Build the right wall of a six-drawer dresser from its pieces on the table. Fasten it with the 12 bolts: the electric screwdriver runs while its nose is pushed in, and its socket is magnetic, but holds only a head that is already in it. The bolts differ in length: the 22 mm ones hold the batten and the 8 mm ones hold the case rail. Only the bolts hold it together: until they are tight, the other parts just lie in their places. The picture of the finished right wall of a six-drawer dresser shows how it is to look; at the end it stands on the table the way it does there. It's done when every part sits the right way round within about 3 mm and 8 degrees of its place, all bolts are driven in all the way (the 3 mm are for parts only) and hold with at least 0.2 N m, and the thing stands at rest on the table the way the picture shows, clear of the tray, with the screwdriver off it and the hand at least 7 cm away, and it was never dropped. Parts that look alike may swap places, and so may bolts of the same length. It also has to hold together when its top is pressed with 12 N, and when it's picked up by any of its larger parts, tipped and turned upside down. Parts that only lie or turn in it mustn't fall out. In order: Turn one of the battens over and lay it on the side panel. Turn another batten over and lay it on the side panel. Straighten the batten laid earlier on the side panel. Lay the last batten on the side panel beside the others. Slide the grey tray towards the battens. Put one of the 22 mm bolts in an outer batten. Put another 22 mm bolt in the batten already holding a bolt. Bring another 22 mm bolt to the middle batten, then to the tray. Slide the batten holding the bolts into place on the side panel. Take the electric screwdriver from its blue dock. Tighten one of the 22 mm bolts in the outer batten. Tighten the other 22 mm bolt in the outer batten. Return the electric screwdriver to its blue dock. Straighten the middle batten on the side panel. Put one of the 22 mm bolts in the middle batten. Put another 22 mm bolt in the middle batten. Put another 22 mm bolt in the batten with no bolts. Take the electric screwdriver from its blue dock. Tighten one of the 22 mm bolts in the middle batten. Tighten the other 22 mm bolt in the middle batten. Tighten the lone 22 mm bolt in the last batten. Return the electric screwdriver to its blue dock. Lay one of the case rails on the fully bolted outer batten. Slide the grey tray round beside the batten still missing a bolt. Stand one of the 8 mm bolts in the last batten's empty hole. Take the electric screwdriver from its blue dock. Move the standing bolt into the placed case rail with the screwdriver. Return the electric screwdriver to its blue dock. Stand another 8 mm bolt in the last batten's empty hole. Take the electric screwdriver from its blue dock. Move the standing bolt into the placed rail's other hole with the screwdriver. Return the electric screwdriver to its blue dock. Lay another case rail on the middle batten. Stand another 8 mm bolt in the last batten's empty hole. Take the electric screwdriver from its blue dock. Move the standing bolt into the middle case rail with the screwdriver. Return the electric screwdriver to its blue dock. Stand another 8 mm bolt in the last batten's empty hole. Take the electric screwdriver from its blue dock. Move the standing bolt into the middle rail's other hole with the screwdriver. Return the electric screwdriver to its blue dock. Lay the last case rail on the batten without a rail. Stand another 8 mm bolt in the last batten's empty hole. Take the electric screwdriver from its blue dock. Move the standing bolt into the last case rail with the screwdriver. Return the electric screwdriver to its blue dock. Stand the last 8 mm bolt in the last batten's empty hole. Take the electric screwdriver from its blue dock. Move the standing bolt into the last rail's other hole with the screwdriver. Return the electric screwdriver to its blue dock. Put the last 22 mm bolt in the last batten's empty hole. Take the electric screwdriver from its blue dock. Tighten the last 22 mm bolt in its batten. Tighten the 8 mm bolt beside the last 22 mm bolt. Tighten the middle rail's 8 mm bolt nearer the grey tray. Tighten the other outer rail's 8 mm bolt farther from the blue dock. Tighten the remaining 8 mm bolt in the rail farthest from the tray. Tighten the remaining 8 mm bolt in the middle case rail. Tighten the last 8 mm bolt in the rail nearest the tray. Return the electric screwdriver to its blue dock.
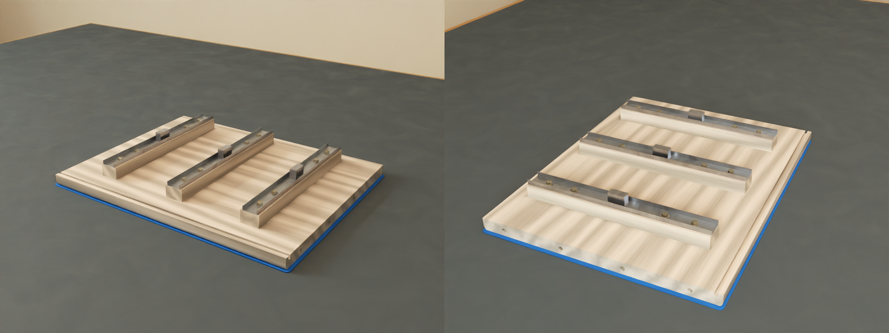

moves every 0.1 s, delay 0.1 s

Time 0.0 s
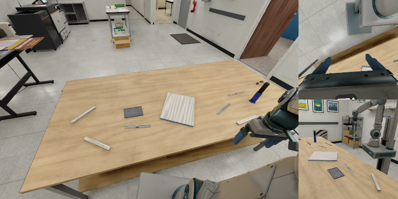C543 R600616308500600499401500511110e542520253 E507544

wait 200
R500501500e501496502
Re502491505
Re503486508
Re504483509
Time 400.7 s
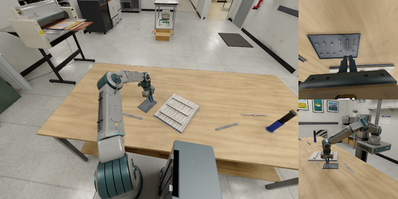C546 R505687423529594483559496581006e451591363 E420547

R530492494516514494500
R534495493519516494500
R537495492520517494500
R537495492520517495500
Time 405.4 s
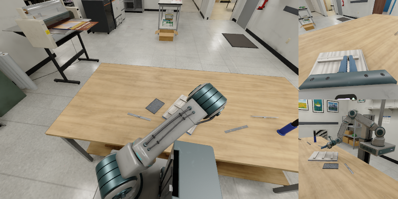C546 R588674401557543570577501436006e545572317 E420547

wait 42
R500501500
R500503501
R500506501
R500509503
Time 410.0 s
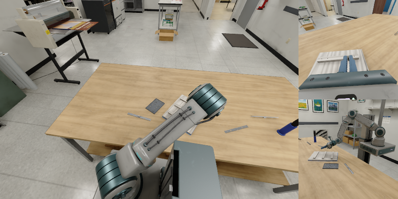C546 R588675401557543570577501436006e545573318 E420547

R500512503
R500513504
R500513503
R500509502
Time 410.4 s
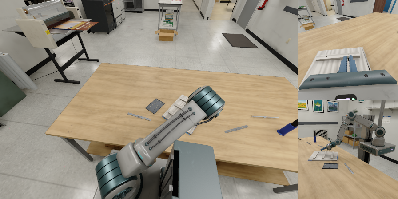C546 R588680402557543570577501436006e546578320 E420547

R500506501
hold
hold
hold
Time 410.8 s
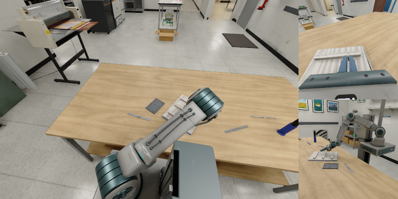C546 R588682403557543570577501436006e547579320 E420547

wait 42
R501500501
R502500502
R503499504
R504499504
R504499504
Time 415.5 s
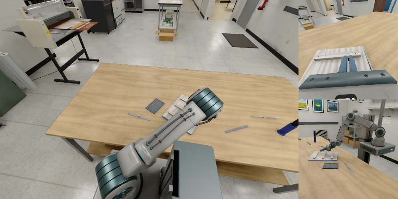C546 R589682404557543570577501436006e547580321 E420547

R504500504
R504500504
R504500504
R504500504
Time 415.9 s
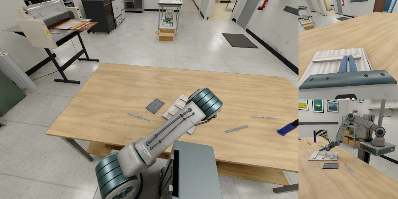C546 R591682405557543570577501436006e547580321 E420547

R504500504
R504500505
R504500505
R503500505
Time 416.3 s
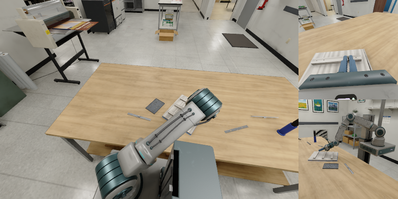C546 R593682407557543570577501436006e547582322 E420547

R503500504
R504499504
R504500504
R504500505
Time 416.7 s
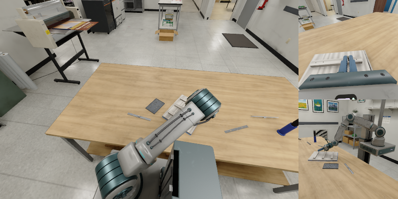C546 R594682409557543570577501436006e547582322 E420547

R503500505
R503500504
R501501502
R500502501
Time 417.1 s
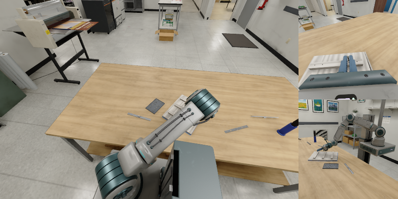C546 R595682411557543570577501436006e547583323 E420547

R500503500
R500503500
R501503500
R501502500
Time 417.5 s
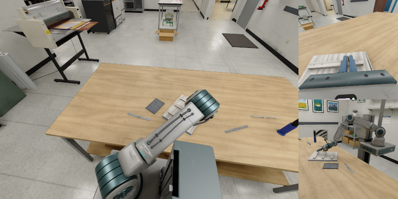C546 R596683411557543570577501436006e547584323 E420547

R500502499
R500502499
R499502500
R500502500
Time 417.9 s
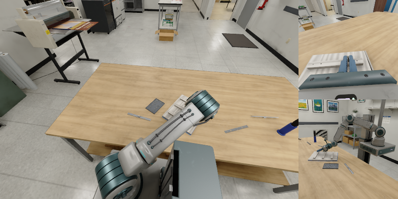C546 R596684411557543570577501436006e547585323 E420547

R499502500
R500503499
R500502500
R500500500
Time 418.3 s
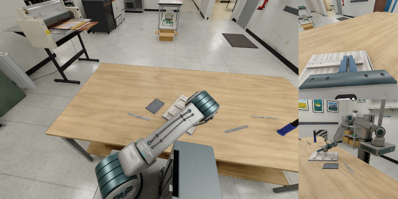C546 R596685411557543570577501436006e547586324 E420547

hold
hold
hold
hold
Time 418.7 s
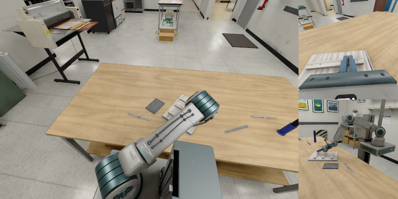C546 R596685411557543570577501436006e547586323 E420547

hold
hold
hold
hold
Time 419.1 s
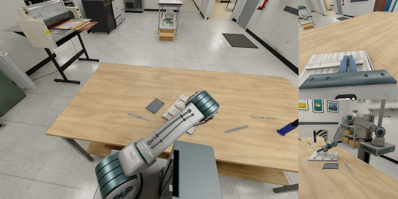C546 R596685411557543570577501436006e547586323 E420547

hold
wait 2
R500501500
hold
R500502500
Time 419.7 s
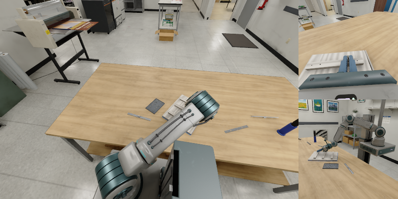C546 R596685411557543570577501436006e547586323 E420547

hold
R500502500
hold
R500500500
hold
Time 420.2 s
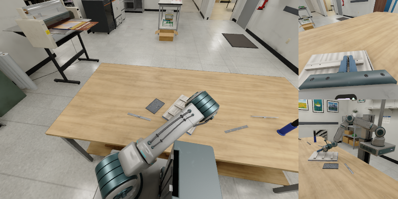C546 R596685411557543570577501436006e548586324 E420547

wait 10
R500501500
hold
R500502499
hold
R500500500
hold
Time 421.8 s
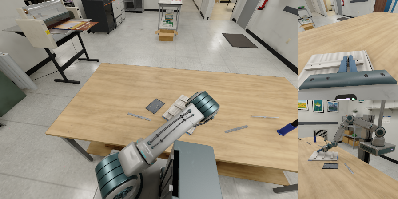C546 R596685411557543570577501436006e548586323 E420547

hold
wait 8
R500500499500500500515
R500500499500500500508
hold
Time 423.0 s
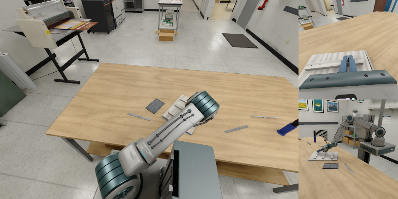C546 R596685411557543570577501436006e548586323 E420547

hold
hold
hold
hold
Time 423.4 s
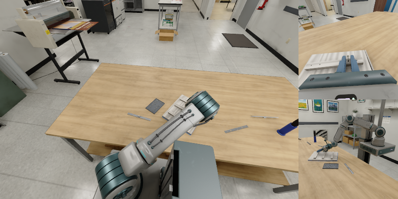C546 R596685411557543570577501436014e548586323 E420547

hold
hold
hold
hold
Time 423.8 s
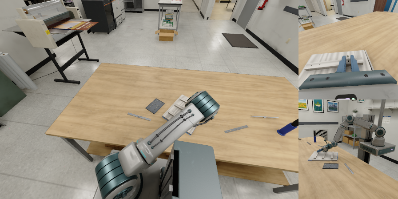C546 R596685411557543570577501436014e548586323 E420547

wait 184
R500500501
R500499502
R500499502
R500499502
hold
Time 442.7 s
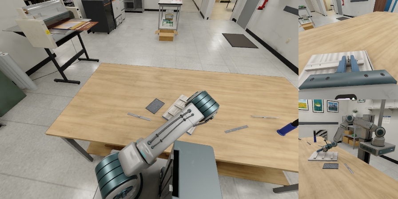C546 R596685411557543570577501436014e547586324 E420547

hold
hold
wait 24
R500500500500500500497
R500500500500500500508
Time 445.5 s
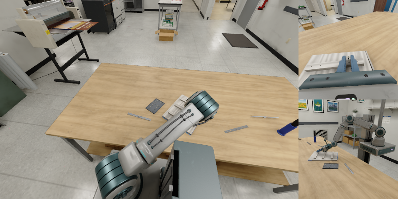C546 R596685411557543570577501436011e547586324 E420547

R500500500500500500497
R500499500500500500497
R500499500500500500497
hold
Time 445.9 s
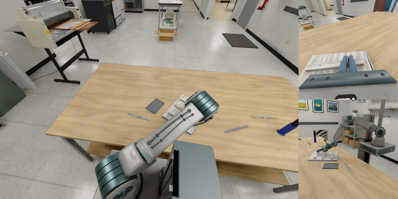C546 R596685412557543570577501436006e547586324 E420547

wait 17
R500499500
R500498500
R500496500
R500494499
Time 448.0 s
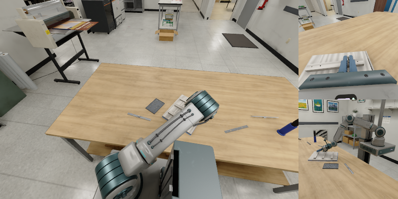C546 R596684412557543570577501436006e547585324 E420547

R500493499
R500494499
R500495500
R500497500
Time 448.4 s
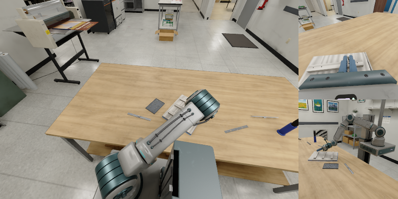C546 R596682411557543570577501436006e547583323 E420547

hold
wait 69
R500498500
R500495500
R499492501499499499500
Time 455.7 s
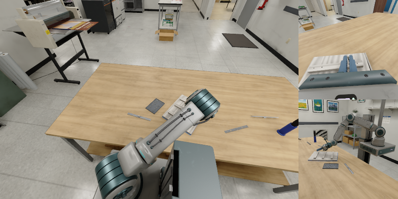C546 R596681411557543570577501436006e547582323 E420547

R494489501495498498500
R486489502489497497500
R475491503482494495500
R467495504476491493500
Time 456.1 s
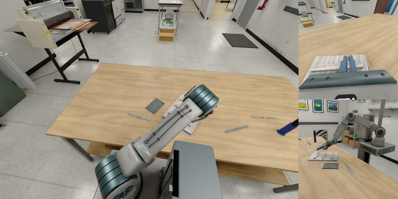C546 R592677412556548567579492439006e539574327 E420547

R460499504471489492500
R456502504468487492500
R453503505467485493500
R454502505467483494500
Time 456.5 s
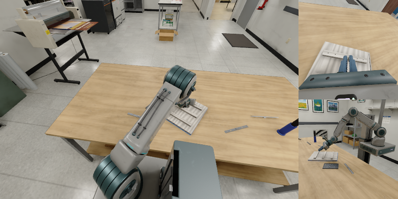C546 R576677413552567553585463463006e515564342 E420547

R454501506467482496500
R454499507468481497500
R453499508469480498500
R455500506469480499500
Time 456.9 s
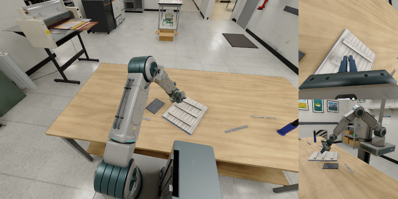C546 R558677415545583533587451506006e481567356 E420547

R456501505469479501500e459519512
R456502505470478503500
R456502505471477504500
R456504506472477506500
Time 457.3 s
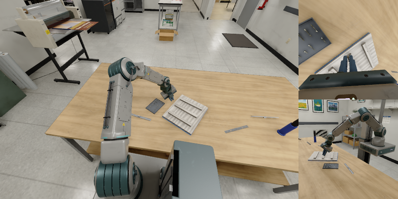C546 R540677417537593508579464550006e468574360 E420547

R457506506474478507500
R463510505478482508500
R471516503483486507500
R481521501489491505500
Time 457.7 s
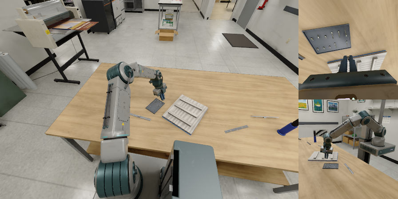C546 R524680420529595486562493578006e467582363 E420547

R490525501494495502500
R496524500498498501500
R499519500
R500511500
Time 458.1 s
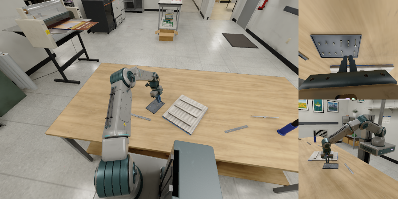C546 R520688420527594480557501582006e467588365 E420547

hold
R500501500
hold
hold
hold
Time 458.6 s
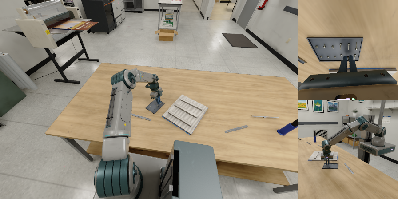C546 R520691420527594480557501582006e468590365 E420547

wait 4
R500501500
R501503499
R501504499
R500504499
R500504500
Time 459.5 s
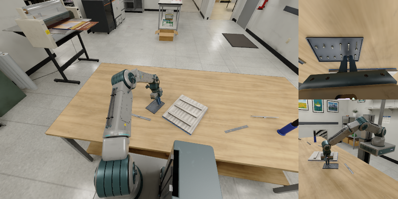C546 R520692420527594480557501582006e468590365 E420547

R500503500
R500502500
R500502500
R500502500
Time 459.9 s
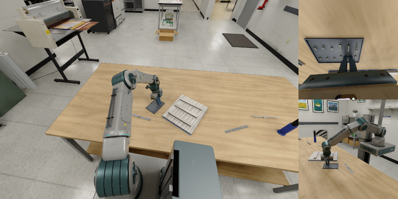C546 R520693420527594480557501582006e468591366 E420547

R501502500
R500502500
R500502500
R500500500
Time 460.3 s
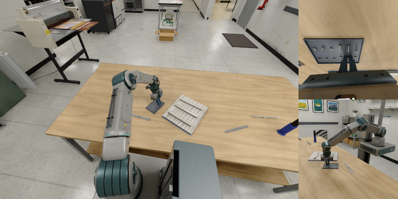C546 R520694420527594480557501582006e468592366 E420547

hold
hold
hold
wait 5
R500500500500500500506
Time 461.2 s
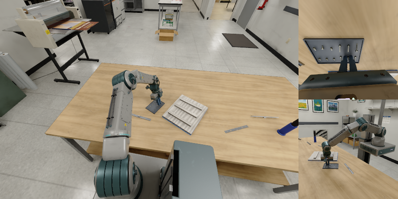C546 R520694420527594480557501582006e468592366 E420547

hold
hold
hold
hold
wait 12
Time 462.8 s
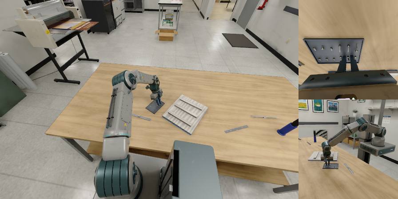C546 R520694420527594480557501582012e468592366 E420547

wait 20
R500499500
R500497500
R500494500
R500488500
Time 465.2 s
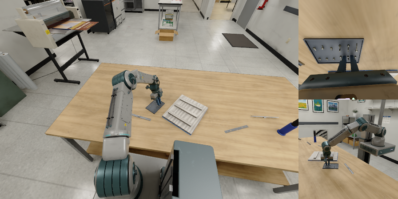C546 R520693420527594480557501582012e468591366 E420547

R502484500
R507482500502501502500
R515483500503502504500
R526485500505504506500
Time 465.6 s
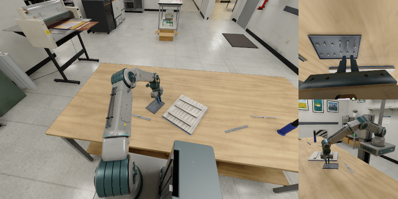C546 R522687420525595482557501582012e471586364 E420547

R535487501507505508500
R543489501509506510500
R545491501510506511530
R542493501509506511500
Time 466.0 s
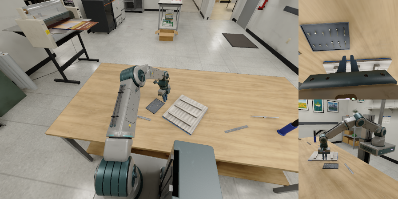C546 R534682420515598488562500578012e482583363 E420547

R535494502507505510500
R526495502505504507500
R517496501504503504500
R508497500502501502500
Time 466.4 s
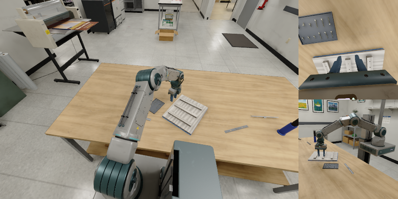C546 R549680421500600498568501573042e500584359 E420547

hold
hold
hold
hold
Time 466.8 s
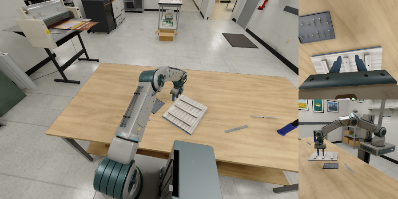C546 R551679421499600500568501573042e501584359 E420547

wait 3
R500500500
B493500501
R498500501 B480500504
R497500502 B464500507
R497500502500499500500 B451500508
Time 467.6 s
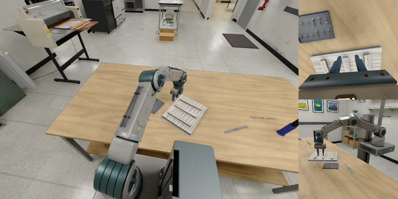C546 R551679422499600500568501573042e503584358 E420547

R496500501 B442500509
R496500501 B438499511
R495500501500499501500 B438499513
B444499511
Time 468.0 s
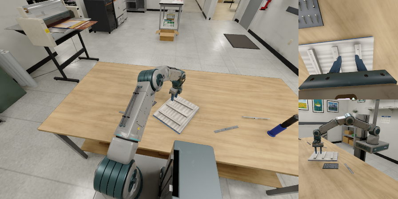C546 R548679422500600500568501574042e502584359 E420547

R500500500 B455500507
R503500499 B469500505
R504500498500501499500 B484500503
R504499498
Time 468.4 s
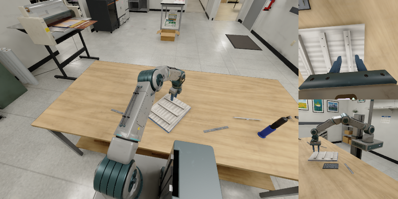C546 R548679422499600499567501574042e499584359 E420547

R504499498500501500500
R504500499500501500500
R504501499
hold
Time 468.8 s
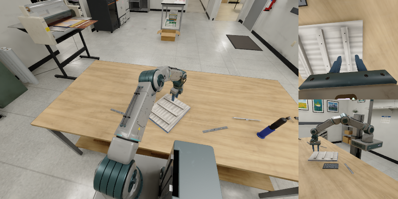C546 R551679421499600499568501573042e501584359 E420547

R500499499
hold
hold
hold
